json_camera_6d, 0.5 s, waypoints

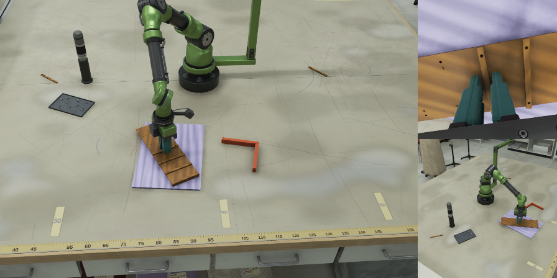R -150 30 1502, -3 73 68, 49 60 -63, 15. Camera 1079, 2 -73 -68
{"arm": {"position": [-0.150, 0.030, 1.502], "rotation": [0.869, -0.320, 0.378, 0.494, 0.604, -0.625], "gripper": 0.015}}

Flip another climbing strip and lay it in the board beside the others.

{"arm": {"position": [-0.136, 0.017, 1.492], "rotation": [0.838, -0.362, 0.409, 0.546, 0.581, -0.604], "gripper": 0.015}}
